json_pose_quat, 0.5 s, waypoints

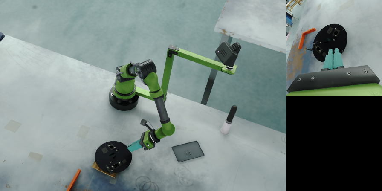R 325 183 825, 38 -67 -64, -92 -19 -34, 6. Camera 1297 494 2383, -64 -19 -75, -37 92 9
{"arm": {"position": [0.325, 0.183, 0.825], "rotation": [0.123, 0.656, -0.624, 0.405], "gripper": 0.006}}

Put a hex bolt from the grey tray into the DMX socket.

{"arm": {"position": [0.367, 0.088, 0.835], "rotation": [0.266, 0.712, -0.436, 0.482], "gripper": 0.005}}
